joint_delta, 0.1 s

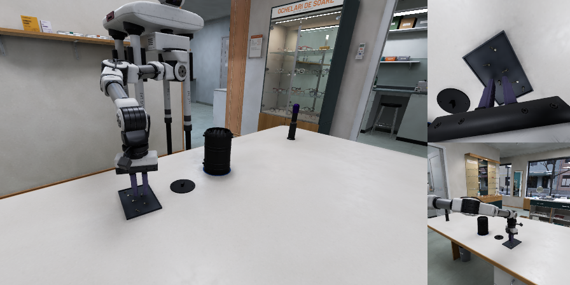R joints 75 89 -108 71 -84 72 21, 706 -403 27, 0 0 -100, -43 -90 0, 17. Torso joints 652. Base. Camera 1242 -581 377, -71 62 -34, 65 76 3

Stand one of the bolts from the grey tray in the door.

R498495497497497496500500
